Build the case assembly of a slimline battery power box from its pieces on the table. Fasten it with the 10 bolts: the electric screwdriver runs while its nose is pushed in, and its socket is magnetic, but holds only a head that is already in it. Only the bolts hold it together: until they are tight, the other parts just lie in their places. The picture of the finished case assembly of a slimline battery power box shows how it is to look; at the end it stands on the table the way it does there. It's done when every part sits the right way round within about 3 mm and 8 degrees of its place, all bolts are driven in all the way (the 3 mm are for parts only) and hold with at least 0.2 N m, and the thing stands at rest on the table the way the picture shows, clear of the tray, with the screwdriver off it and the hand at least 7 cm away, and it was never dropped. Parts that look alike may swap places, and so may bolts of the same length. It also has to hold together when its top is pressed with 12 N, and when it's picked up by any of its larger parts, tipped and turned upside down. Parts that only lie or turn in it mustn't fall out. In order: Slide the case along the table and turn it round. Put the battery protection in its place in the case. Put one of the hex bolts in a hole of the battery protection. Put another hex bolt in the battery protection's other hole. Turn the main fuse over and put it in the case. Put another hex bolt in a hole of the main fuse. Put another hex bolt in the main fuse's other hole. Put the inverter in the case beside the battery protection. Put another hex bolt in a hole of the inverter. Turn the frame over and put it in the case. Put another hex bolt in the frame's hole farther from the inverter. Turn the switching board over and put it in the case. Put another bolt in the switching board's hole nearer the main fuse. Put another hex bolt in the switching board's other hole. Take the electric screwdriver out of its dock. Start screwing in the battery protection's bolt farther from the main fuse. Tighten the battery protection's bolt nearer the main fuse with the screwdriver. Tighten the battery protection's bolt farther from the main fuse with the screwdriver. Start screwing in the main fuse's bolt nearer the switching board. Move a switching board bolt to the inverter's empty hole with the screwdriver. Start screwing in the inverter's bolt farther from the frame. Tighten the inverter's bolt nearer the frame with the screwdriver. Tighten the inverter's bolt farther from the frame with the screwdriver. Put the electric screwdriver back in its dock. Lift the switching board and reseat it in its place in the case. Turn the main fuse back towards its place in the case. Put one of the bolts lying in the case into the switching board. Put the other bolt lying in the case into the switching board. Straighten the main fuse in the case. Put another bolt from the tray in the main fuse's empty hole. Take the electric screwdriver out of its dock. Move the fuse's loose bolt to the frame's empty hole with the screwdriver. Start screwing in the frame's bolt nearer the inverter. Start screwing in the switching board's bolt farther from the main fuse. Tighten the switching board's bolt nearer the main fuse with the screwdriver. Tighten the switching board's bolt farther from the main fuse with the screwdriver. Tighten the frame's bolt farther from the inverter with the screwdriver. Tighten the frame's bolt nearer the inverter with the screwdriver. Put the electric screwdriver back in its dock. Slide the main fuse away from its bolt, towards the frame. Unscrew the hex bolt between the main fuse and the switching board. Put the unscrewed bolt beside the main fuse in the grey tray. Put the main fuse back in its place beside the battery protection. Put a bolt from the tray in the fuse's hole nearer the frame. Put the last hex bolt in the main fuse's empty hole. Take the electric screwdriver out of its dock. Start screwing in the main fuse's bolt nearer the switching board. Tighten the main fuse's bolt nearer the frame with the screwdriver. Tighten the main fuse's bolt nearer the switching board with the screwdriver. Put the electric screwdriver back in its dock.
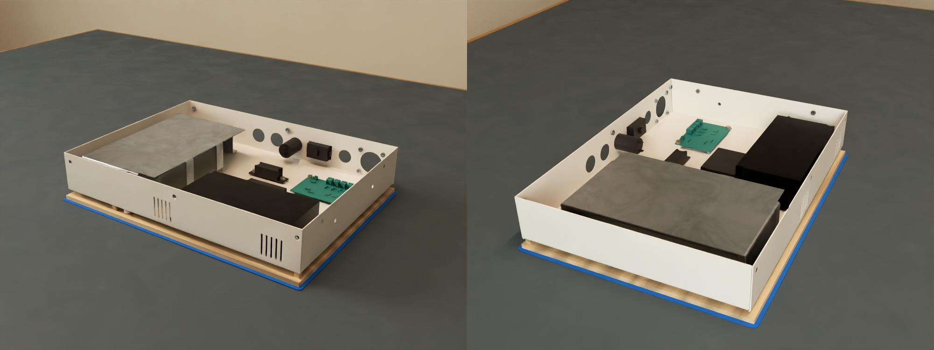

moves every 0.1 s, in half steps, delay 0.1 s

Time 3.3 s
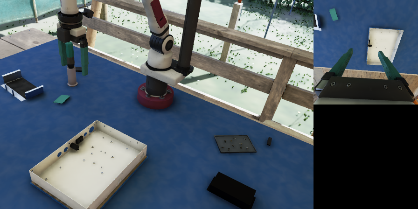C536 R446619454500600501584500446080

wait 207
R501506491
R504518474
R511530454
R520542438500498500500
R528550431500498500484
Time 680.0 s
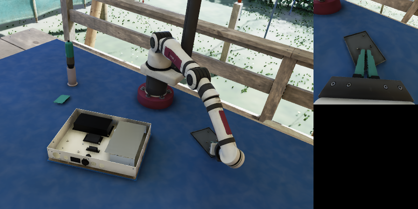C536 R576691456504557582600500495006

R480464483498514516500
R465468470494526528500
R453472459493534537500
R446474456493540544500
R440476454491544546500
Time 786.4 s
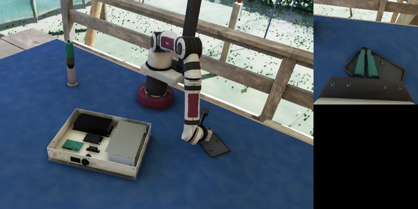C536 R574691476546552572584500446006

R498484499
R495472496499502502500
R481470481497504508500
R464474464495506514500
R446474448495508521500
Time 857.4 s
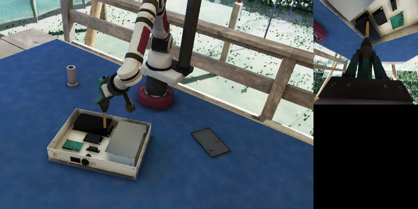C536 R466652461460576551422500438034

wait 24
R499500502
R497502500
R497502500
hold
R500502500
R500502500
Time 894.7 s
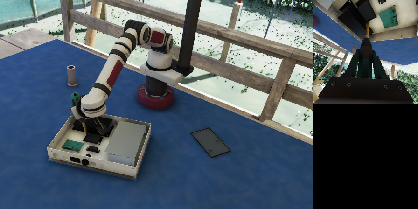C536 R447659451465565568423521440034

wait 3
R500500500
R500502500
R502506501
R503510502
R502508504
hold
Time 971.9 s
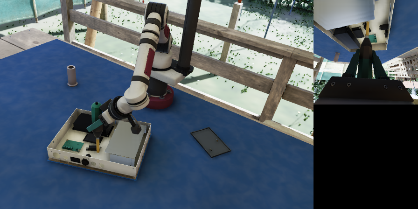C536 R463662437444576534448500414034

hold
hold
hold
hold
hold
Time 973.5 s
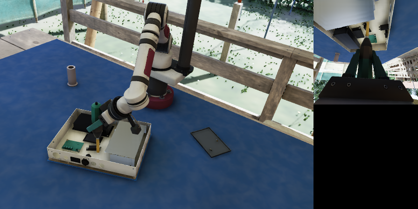C536 R463663437444576534448500414034

hold
hold
hold
hold
hold
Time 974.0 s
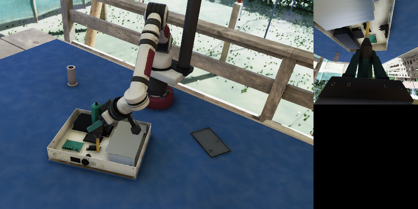C536 R463663436444576534448500414034

hold
hold
hold
hold
hold
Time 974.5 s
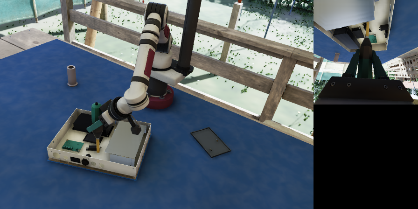C536 R463663436444576534448500414034

hold
hold
hold
hold
hold
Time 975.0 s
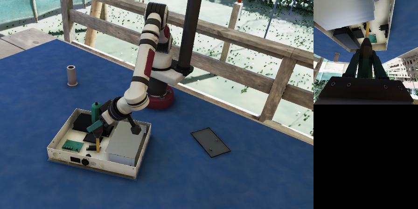C536 R463663436444576534448500414034

hold
hold
hold
hold
hold
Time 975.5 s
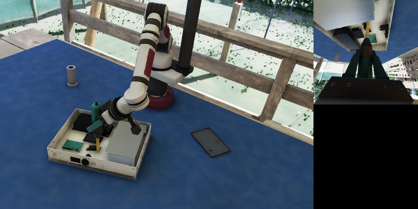C536 R463663436444576534448500414034

hold
hold
hold
hold
hold
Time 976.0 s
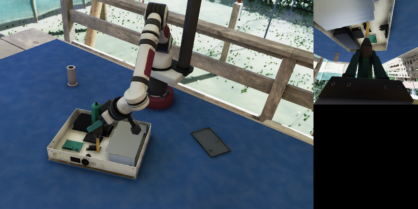C536 R463663436444576534448500414034

hold
hold
hold
hold
hold
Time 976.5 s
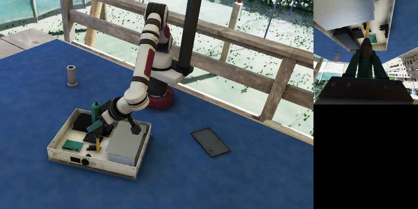C536 R463663436444576534448500414034

hold
hold
hold
hold
hold
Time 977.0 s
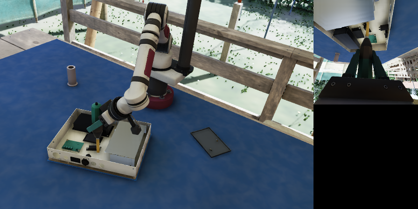C536 R463663436444576534448500414034

hold
hold
hold
hold
hold
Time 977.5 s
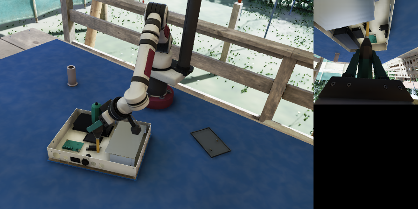C536 R463663436444576534448500414034

hold
hold
hold
hold
hold
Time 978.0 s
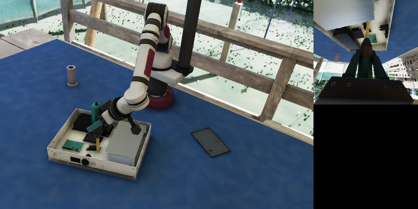C536 R463663436444576534448500414034

R500498500
R500482500
R500476500
hold
R501492498
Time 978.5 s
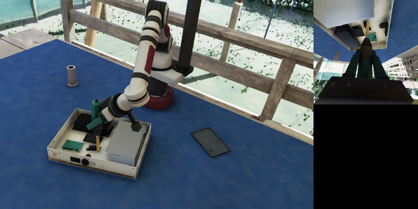C536 R463660436444576534448500414034

hold
R500498500
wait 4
R501502498
R501504498
R500506500
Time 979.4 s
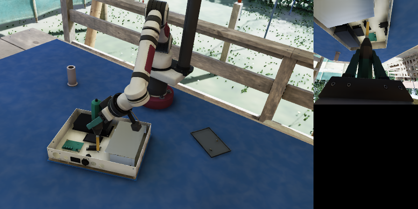C536 R463660436444576534448500414034

R500506500
R500506500
R500506500
R499506502
R500504503
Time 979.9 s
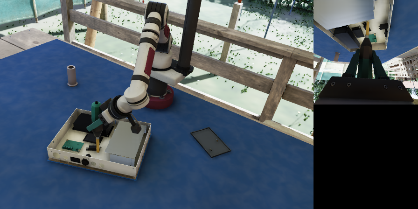C536 R463662436444576534448500414034

R502504501
hold
R500504500
hold
R499504502
hold
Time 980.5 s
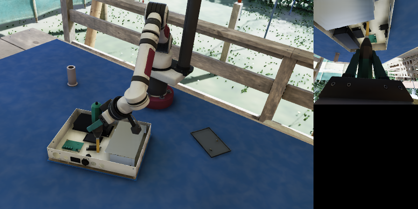C536 R463662436444576534448500414034

R499506502
hold
hold
hold
hold
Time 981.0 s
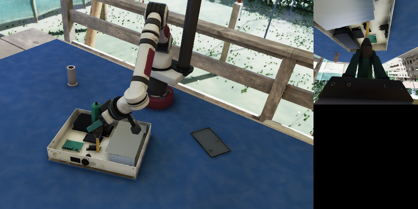C536 R463663437444576534448500414034

hold
hold
hold
hold
hold
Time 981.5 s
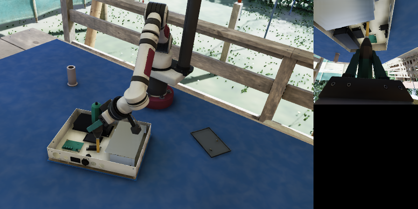C536 R463663437444576534448500414034

hold
hold
hold
hold
hold
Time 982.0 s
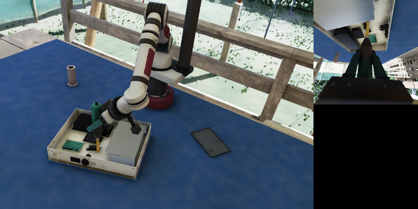C536 R463663437444576534448500414034

hold
hold
hold
hold
hold
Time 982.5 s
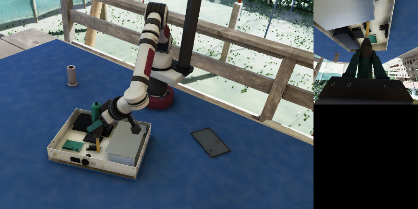C536 R463663437444576534448500414034

hold
hold
hold
hold
hold
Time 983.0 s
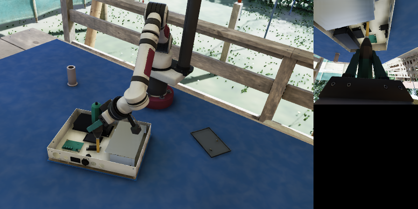C536 R463663437444576534448500414034

hold
hold
hold
hold
hold
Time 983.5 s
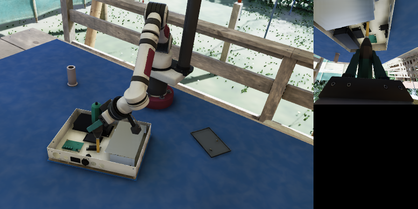C536 R463663437444576534448500414034

hold
hold
hold
hold
hold
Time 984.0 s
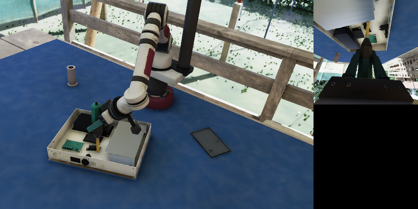C536 R463663437444576534448500414034

hold
hold
hold
hold
hold
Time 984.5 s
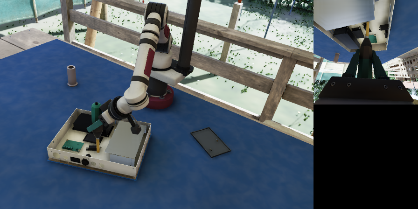C536 R463663437444576534448500414034

hold
hold
hold
hold
hold
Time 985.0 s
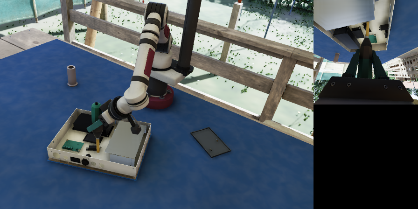C536 R463663437444576534448500414034

hold
hold
hold
R500494500
R501478498
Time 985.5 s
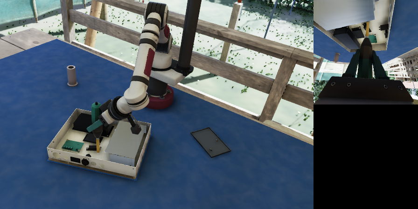C536 R463663437444576534448500414034

R501478498
hold
hold
hold
hold
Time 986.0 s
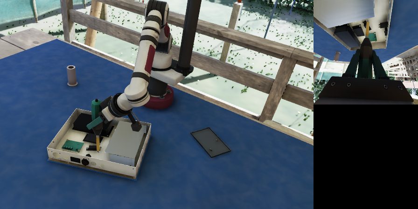C536 R463660436444576534448500414034

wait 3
R501490498
R501478498
R503472500
R503474500
R501482498
hold
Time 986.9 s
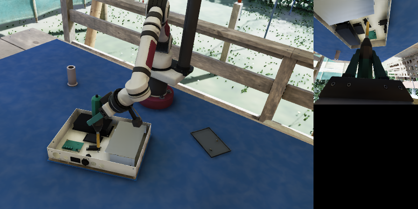C536 R463655436444576533448500414034

hold
hold
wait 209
R502496501
R502494501
R494486501
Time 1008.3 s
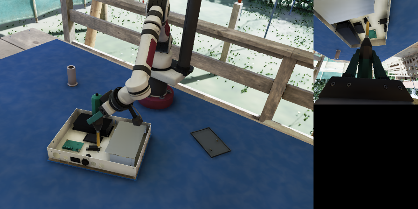C536 R463654436444576534448500414034

R483476503
R463476510
R437486519
R417496526
R409498533499498502500
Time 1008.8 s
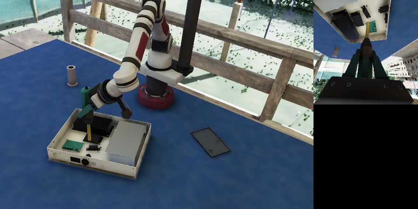C536 R453650439445576534448500415034

R414498536
R428498534
R447506526
R468516516
R487518508
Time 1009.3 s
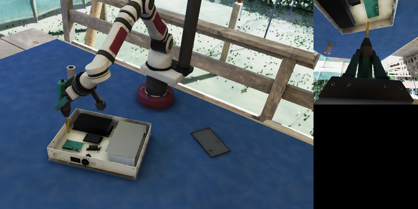C536 R434651448444576533449500414034

R498512503
hold
hold
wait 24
R500500493506498499500
R499504487511494498500
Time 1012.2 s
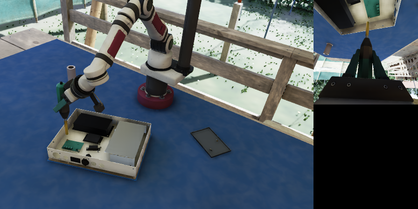C536 R433654448444576533449500414034

R500504483514492501500
R501504481514492501500
R501504481514492501500
R501504481516492499500
R501504481516492499500
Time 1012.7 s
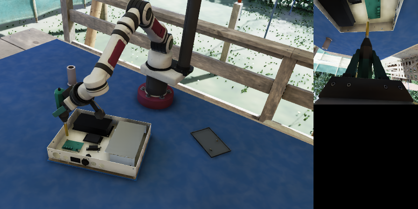C536 R433655444442572539454511412034

R501504481514492501500
R501504481514492501500
R501504481514492501500
R500502480514492501500
R500504480513494499500
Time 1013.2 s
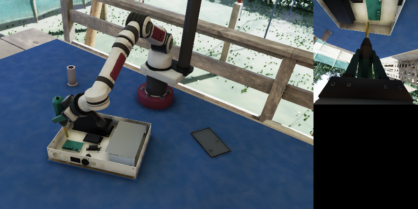C536 R433657439439566545460524411034

R500504483513494499500
R500504483513492499500
R500502483513492499500
R501504486510494500500
R499510494507496500500
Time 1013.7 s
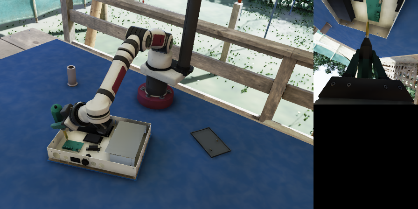C536 R433658434437560549466536413034

R499518504
R501514506
R500504503
hold
hold
